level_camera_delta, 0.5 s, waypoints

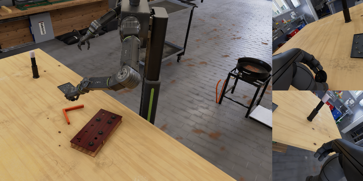R -337 885 1803, 0 100 0, -96 0 -29, 42, tips 12 12 104, 20 67 105, 5 67 105, -8 34 55, -18 33 50. L -315 945 1233, -11 96 26, 99 12 -1, 27, tips 13 -18 105, 20 -57 106, 6 -58 105, -8 -34 52, -18 -34 47. Base. Camera 1787, 4 57 82, 100 -8 0

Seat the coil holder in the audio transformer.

R500500500500500500499t500500500i500500500m500500500r500500500l500500500 L537499378486524498485t501496499i500502500m500502499r500500500l499500499 B500500500
